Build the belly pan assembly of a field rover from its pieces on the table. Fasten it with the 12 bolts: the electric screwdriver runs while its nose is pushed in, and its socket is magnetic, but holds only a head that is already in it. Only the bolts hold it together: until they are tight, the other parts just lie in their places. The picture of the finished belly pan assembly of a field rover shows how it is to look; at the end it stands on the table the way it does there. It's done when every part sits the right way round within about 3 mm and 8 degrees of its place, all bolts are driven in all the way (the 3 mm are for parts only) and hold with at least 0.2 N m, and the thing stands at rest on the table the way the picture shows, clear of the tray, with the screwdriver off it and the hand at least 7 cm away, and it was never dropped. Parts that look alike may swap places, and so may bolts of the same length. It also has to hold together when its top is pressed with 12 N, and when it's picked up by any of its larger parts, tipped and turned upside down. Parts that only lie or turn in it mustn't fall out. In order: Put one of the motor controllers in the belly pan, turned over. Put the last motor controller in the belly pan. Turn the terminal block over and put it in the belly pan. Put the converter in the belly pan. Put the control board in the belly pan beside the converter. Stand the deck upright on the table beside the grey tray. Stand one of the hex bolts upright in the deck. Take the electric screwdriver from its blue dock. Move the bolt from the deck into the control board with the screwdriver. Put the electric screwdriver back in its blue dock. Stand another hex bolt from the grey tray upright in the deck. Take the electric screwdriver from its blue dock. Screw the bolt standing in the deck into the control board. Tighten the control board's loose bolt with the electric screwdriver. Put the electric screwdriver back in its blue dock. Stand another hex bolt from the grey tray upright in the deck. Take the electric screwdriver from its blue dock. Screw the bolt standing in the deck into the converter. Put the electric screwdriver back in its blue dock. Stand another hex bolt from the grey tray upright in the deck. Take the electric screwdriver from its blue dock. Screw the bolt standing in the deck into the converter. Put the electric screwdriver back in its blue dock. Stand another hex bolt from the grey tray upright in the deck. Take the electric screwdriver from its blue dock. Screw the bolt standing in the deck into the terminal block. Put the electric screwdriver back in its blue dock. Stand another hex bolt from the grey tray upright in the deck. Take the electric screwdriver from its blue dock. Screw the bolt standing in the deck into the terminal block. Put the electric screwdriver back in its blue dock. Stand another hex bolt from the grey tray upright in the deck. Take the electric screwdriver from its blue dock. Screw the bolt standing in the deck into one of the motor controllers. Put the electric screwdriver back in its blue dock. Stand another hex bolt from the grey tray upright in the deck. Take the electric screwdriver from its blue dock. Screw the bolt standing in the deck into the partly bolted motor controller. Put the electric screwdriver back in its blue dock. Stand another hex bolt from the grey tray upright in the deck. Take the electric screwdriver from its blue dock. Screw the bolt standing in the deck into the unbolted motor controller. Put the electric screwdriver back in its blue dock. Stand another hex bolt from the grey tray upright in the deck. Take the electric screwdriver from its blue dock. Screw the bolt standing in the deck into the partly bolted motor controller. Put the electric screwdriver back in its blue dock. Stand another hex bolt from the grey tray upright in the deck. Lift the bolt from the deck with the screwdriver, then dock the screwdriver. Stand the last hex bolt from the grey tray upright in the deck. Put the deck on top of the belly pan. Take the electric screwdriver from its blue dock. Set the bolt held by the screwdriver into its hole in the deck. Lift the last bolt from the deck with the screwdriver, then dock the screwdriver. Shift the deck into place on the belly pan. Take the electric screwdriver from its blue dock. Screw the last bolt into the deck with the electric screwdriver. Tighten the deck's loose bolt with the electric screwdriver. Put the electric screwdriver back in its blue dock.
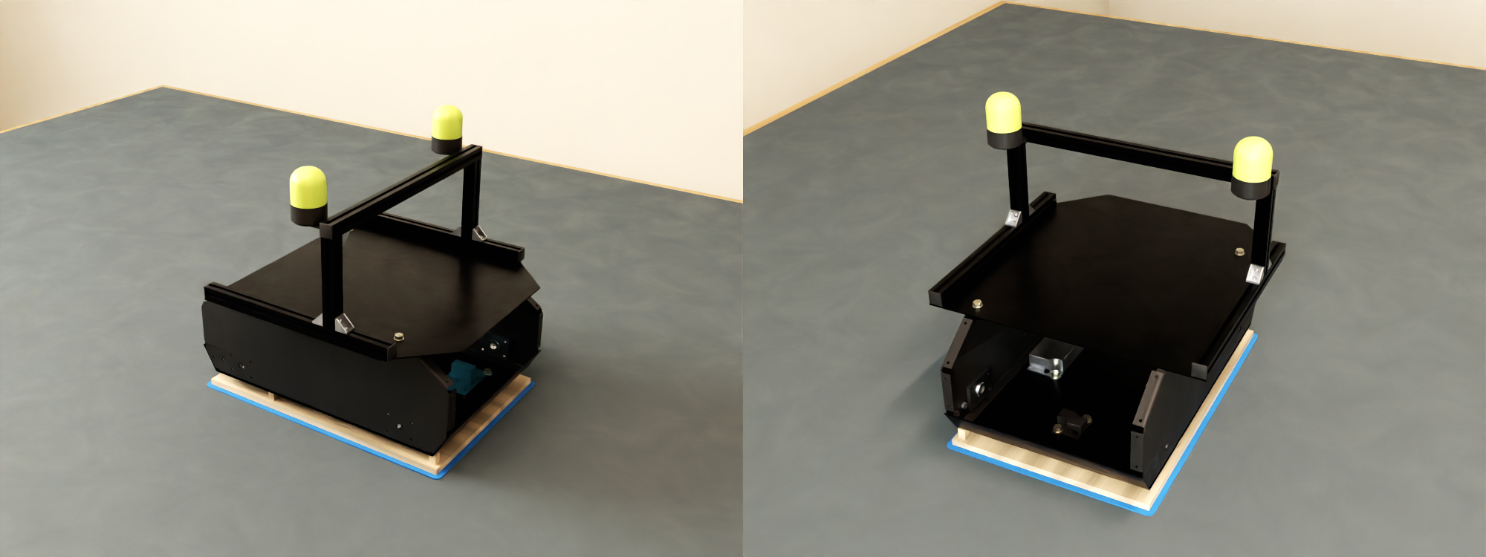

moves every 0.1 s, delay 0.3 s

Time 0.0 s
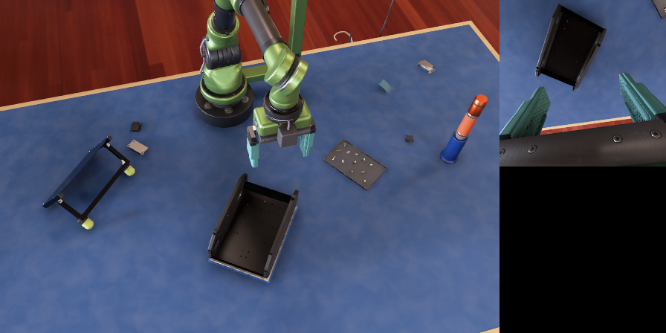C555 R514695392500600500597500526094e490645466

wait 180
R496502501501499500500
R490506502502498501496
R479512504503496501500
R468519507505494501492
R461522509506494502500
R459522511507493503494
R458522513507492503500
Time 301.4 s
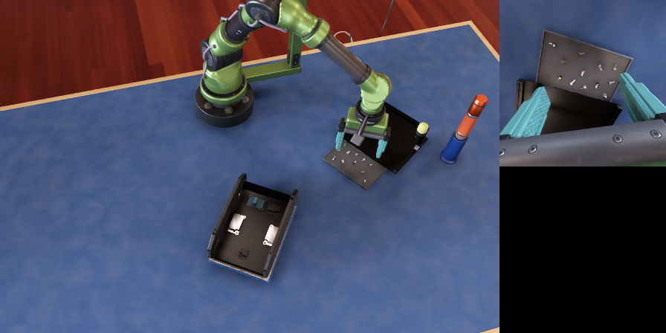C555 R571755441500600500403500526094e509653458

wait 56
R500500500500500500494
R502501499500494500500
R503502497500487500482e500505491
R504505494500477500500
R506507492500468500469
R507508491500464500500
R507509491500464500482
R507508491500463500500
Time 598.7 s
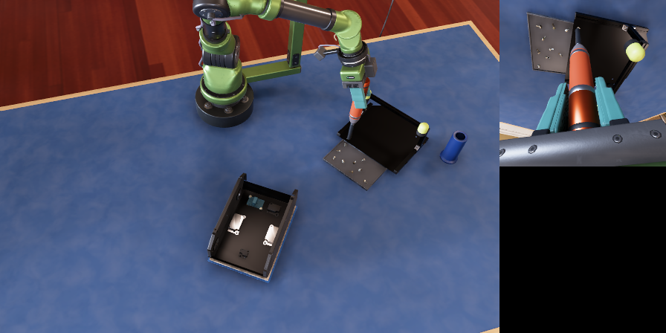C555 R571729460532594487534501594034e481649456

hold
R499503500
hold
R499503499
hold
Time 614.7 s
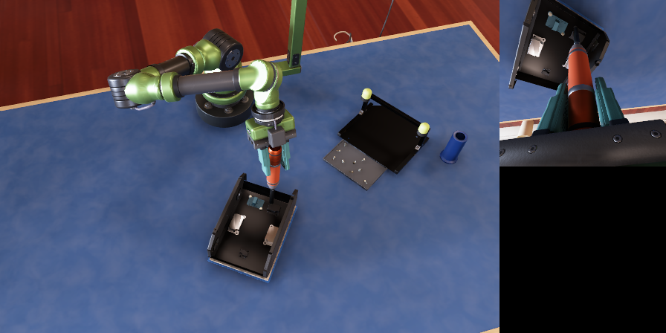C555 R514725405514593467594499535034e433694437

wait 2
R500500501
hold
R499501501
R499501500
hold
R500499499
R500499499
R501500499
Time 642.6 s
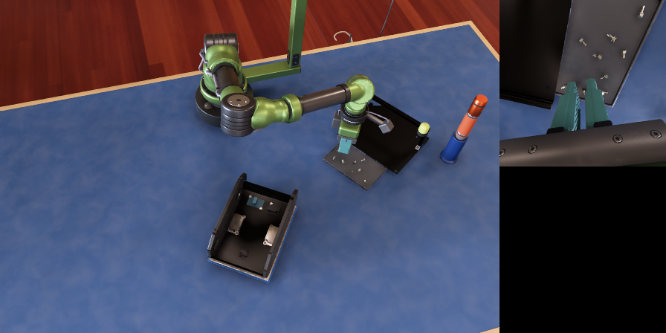C555 R564766450500600500470500404013e493696420

hold
hold
R500500499500500500495
hold
R500500500500500500495
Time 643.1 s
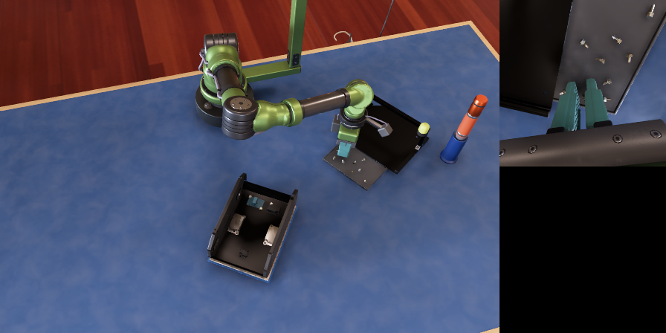C555 R564769450500600500471500404013e494697420

hold
R500500500500500500497
hold
hold
hold
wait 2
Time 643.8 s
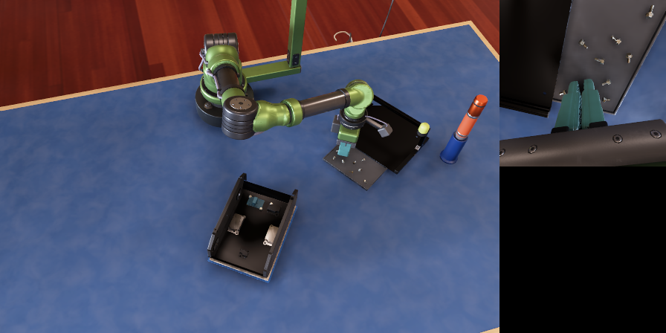C555 R564769450500600500472500404007e494697420

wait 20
R500499500
R500493500500501500500
R500485500500503499500e497496501
R501474500499511498500
R502464500498519496500
R502457501497528495500e492481505
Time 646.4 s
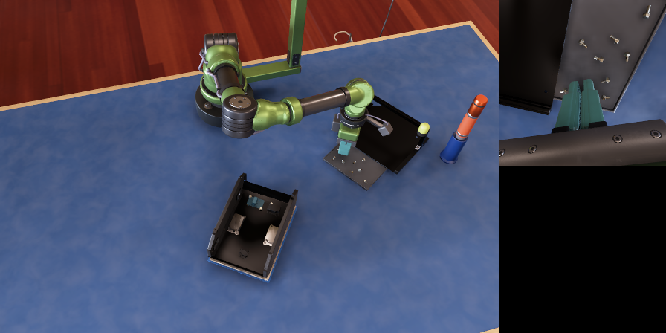C555 R564767450500600500470500405006e494697420

R501454501496535494500
R501455500494539494500e497476510
R502458500493540495500
R502463499492541495500e508473515
R501468499491542497500
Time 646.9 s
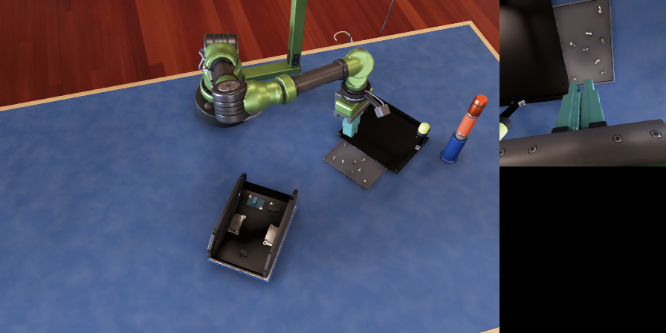C555 R565745450508599492429500430006e490688422

R499473500491542498500e516473520
R497477500490542500500
R496481500490542501500e521478523
R496484501491542503500
R496487502492542504500e524486522
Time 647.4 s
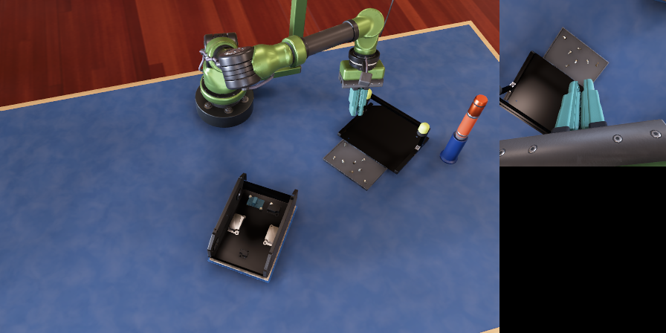C555 R565727450499596471400500502006e495673431

R496490503492542505500
R496493504493542507500
R496495505494541508500
R496498506496541509500e521494523
R497500507497542509500e519494524
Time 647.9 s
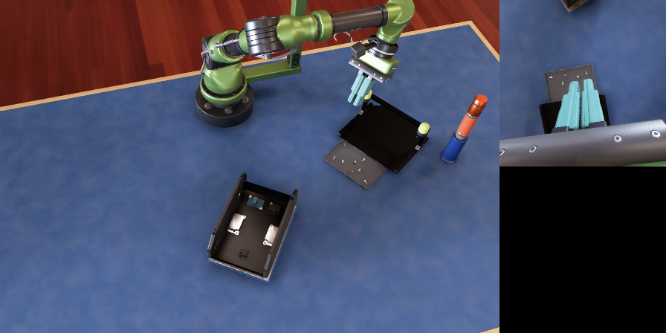C555 R563720451466589469433500574006e507663444

R498501508498542509500e517499517
R499504508500541509500e514504508
R500507509502541509500
R501510509503542509500
R502514508505542508500
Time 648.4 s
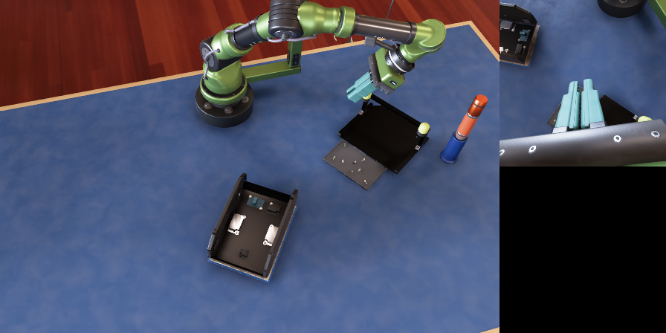C555 R561719455439579504507500600006e519661455

R503515508505540507500
R504514507505533505500
R504513505505525503500
R503513504504522503500
R503514504504521503500
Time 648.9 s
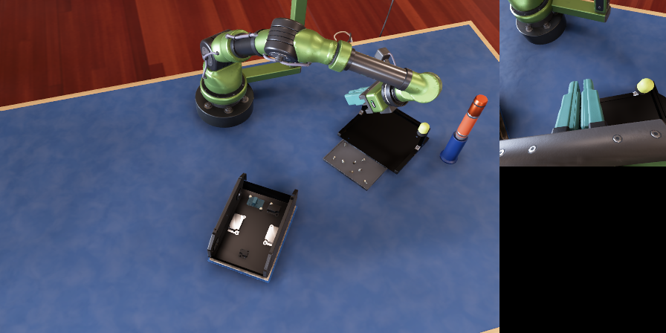C555 R562726460451568555574500567006e518668446

R503515503504521502500
R504516503504521501500
R505516503504521501500
R505516503505520501500
R504519502504520500500
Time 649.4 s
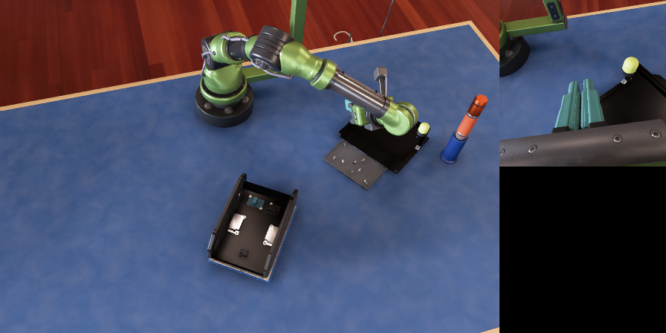C555 R564734462475560576595500531006e511668441

R504521502504520499500
R505521501504520499500
R505522500504519500500
R504522500504518499500
R503521501504518499500
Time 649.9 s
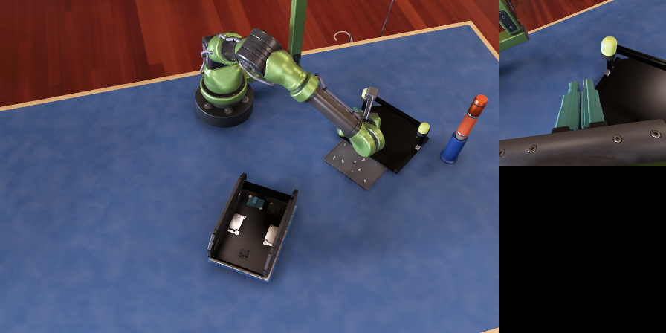C555 R567744463507553584600500492006e504668438

R504521500503517499500
R504521499503516499500
R503519499503515498500
R503515499502513498500
R502508500501507499500
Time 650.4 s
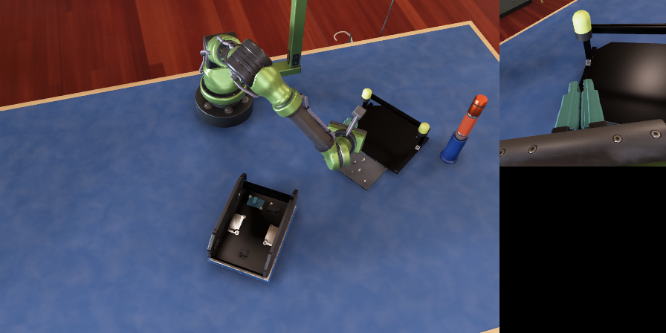C555 R569755464533547582593500462006e499671433

R501503500500502500500
R500500500
hold
hold
hold
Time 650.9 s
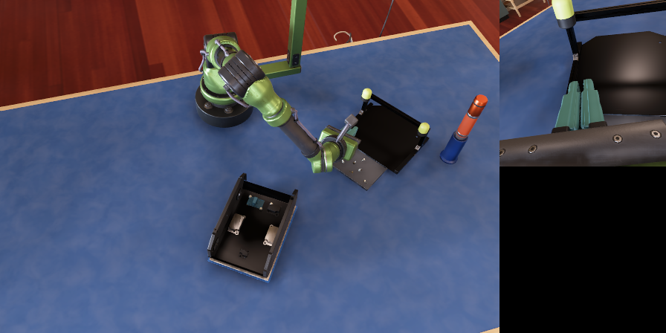C555 R570761463548544576584500446006e495675430

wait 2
R500501500
R499504500
R499506500
R499505500
R500503500
R500502500
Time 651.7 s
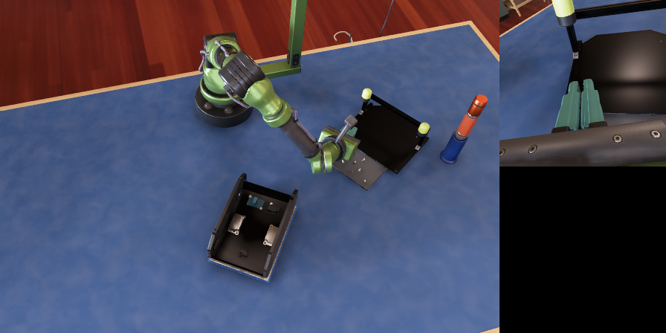C555 R570762463548544576584500446006e495675429

R500502500
R500502500500501500500
R500502500
R500502500
R500502500
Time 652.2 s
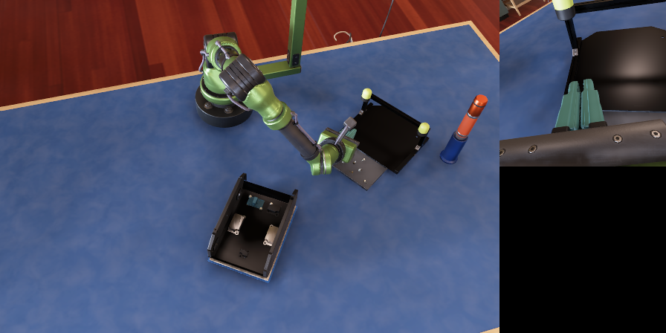C555 R570764463548544576584500446006e496677429

R500502500
hold
hold
hold
hold
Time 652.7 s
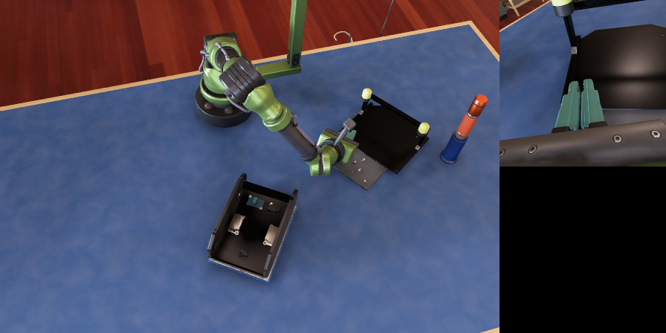C555 R570765463549544575584500446006e496678428

hold
hold
R499500500
R498500500
hold
R499500500500500500505
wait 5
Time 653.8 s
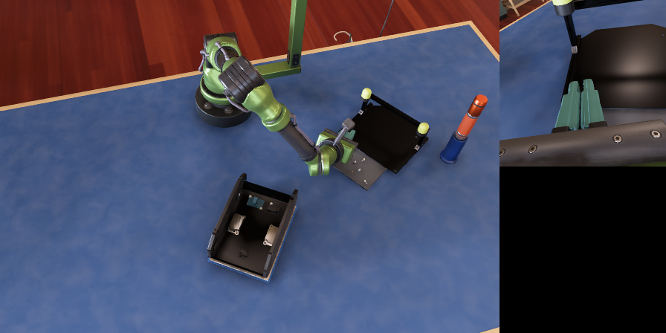C555 R569765463549544575584500446006e495678428

hold
R500498500
R500495500
R501491500
R501488500500500500509
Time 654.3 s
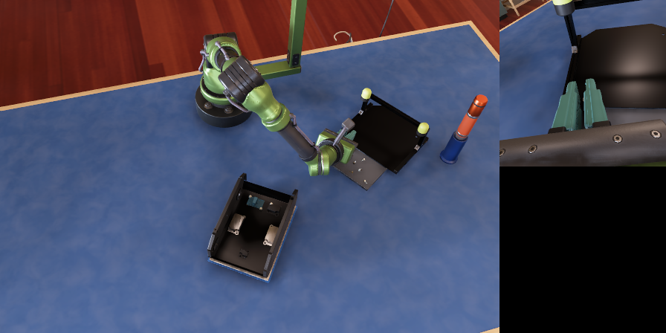C555 R569765463549544575584500446011e495678428

R500489500
R500491500500500500523
R500494499
R500497499
hold
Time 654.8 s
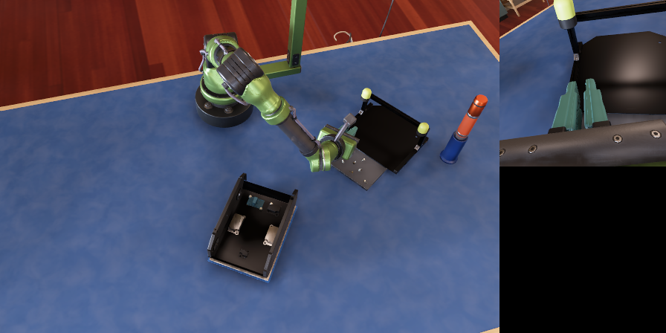C555 R569760463549544575584500446011e494674430

hold
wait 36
R500496500500499500500
R500490501499498501500
R500481502497495502504
R499471503494491503500
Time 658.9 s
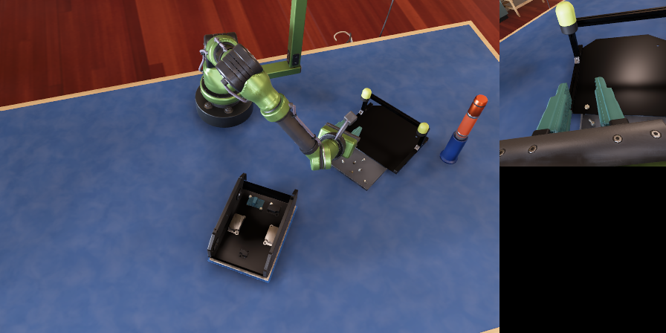C555 R569759463549544575584500446034e494673431

R500463503491488504500
R501459504489485505500
R503458503488482505500
R505459502486481505500
R507460500484480504500
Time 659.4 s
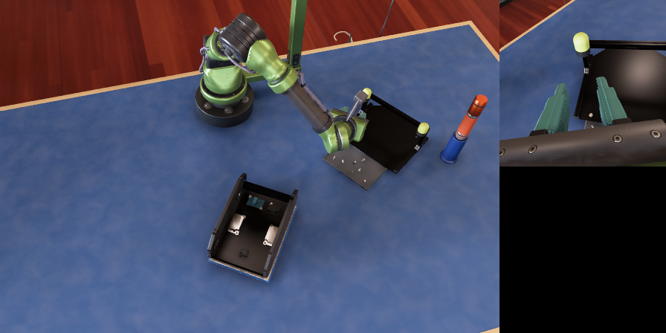C555 R569744464534555576591499459038e496662441

R510462499483478502500
R514465496482476501503
R518468493482476500500
R523471491481476498505
R526474491481475496500
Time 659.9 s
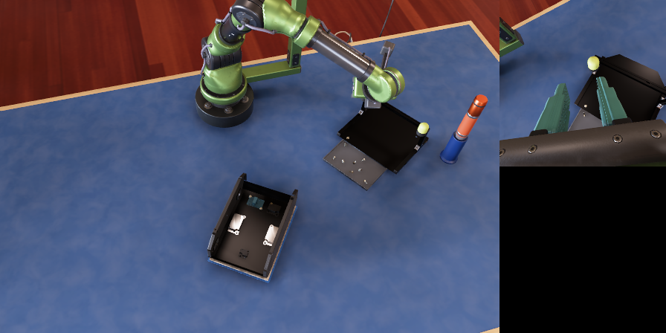C555 R573722464502578563600500497038e502653455

R529476490481475494507
R532479489482475492500
R535482488483475490500
R537486488484475488500
R540491487485476487504
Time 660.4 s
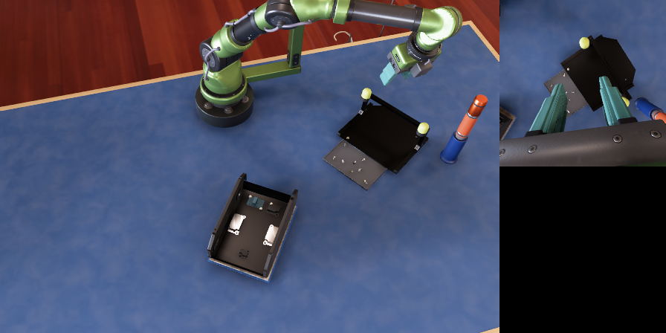C555 R587706459487595528590500543045e517657460

R544497486486476486500
R547503486487477485500
R548508487489478485500
R547511489492480486500
R545512491494482486500
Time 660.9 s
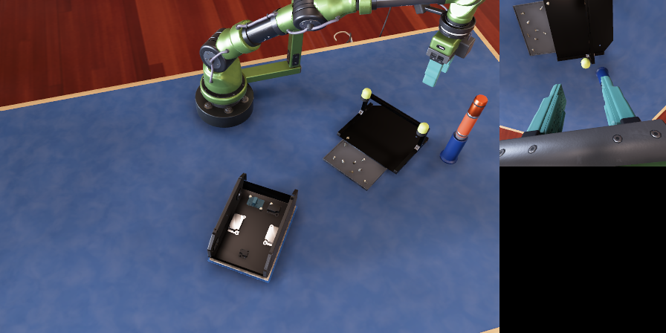C555 R609701453504600497561500579049e532664467

R537511493495486488503
R526508495497490492500
R515505497499494495500
R507502498
hold
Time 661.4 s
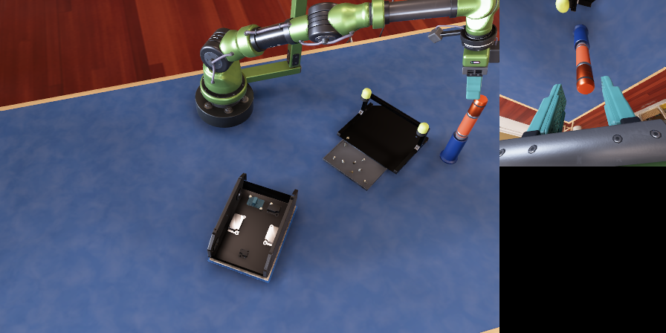C555 R630706449528596490534500594049e541674468

hold
hold
hold
hold
hold
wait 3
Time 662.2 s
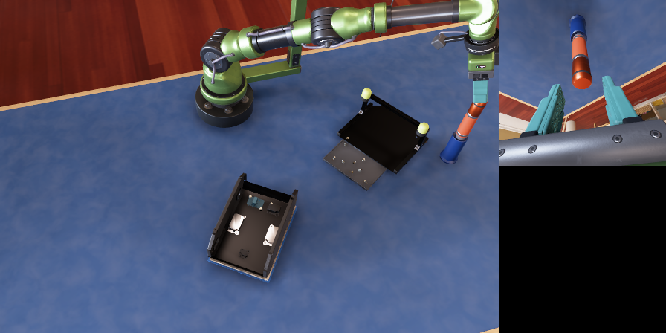C555 R634707448532594491529500596052e543677468

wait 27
R500501500
R503510500
R506520499
R509531497
R512536496
R510535497500500499500e502512489
R505528498
R502519498
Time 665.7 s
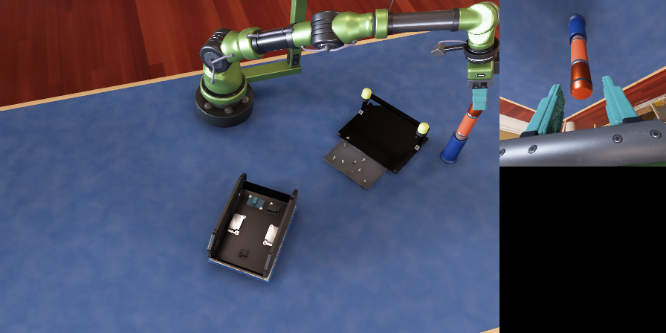C555 R636715447532594491529500596052e543679466

R500513500
R499507501
hold
hold
R500500500500500500460
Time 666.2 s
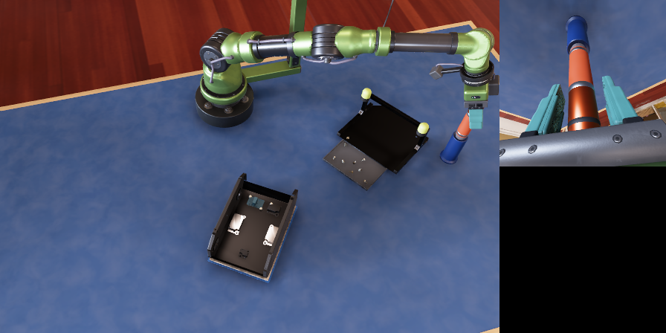C555 R639729446533594491529499596052e543683462

R500500499500500500460
R500500500500500500460
R500500500
R500500500500500500462
hold
hold
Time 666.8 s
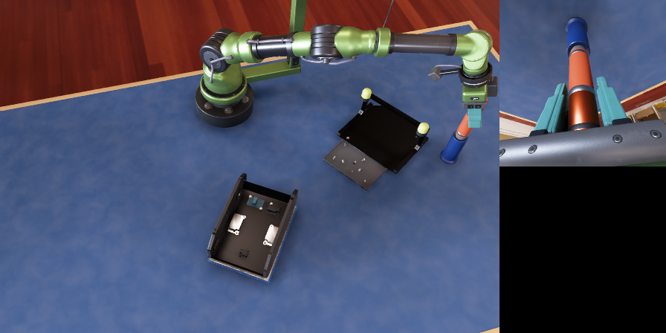C555 R639730446533594491529499596034e543683462

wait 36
R500498500
R500495500
R500489500
R501484500
R499479501499500498500
R497477502499500497500
R495473501499500496500
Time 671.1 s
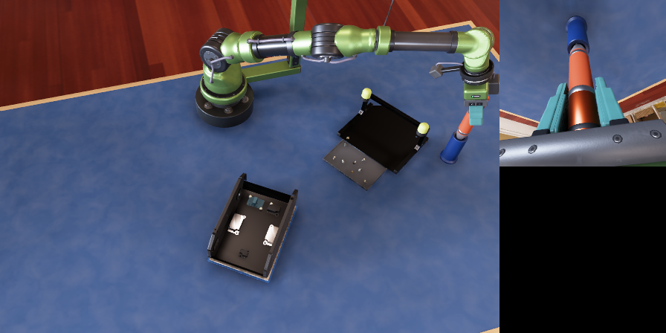C555 R639727446533594491529499596034e543683462

R494471501499500495500
R492469501498500495500
R492470503499500497500
R488474507500500498500
R481480513500501497500e474476495
